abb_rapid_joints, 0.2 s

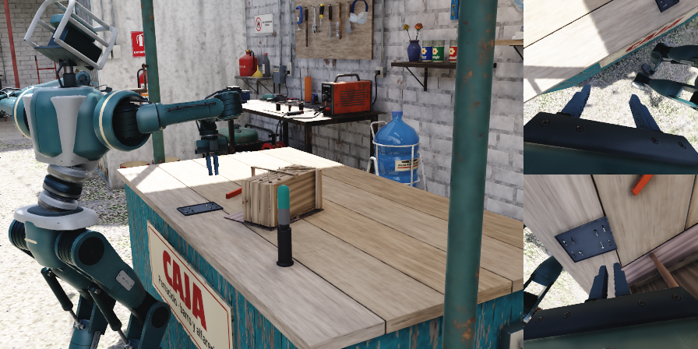R joints 96 37 -106 97 -86 91 2, 448 -205 135, -14 -20 -97, 83 -55 -1, 12. L joints 104 81 -88 114 -70 88 -36, 392 324 274, 11 -32 -94, -94 -34 0, 69. Torso joints 365. Base. Camera -1024 -1475 599, 79 56 -24, 57 -82 -3
T_ROB_R: MoveAbsJ [96.4,37.4,-106.3,97.1,-85.7,91.0,2.0], vmax, fine, tool0;
T_ROB_R: g_MoveTo 12.1;
T_ROB_L: MoveAbsJ [104.3,81.4,-88.3,113.7,-69.9,87.6,-35.7], vmax, fine, tool0;
T_ROB_L: g_MoveTo 69.5;
Set_torso [364.6];
Set_base [0.0,0.0,0.0];

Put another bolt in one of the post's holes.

T_ROB_R: MoveAbsJ [91.5,29.6,-109.0,92.8,-88.7,90.5,2.3], vmax, fine, tool0;
T_ROB_L: MoveAbsJ [104.3,81.5,-88.4,113.7,-69.9,87.6,-35.8], vmax, fine, tool0;
Set_base [0.1,0.1,0.0];
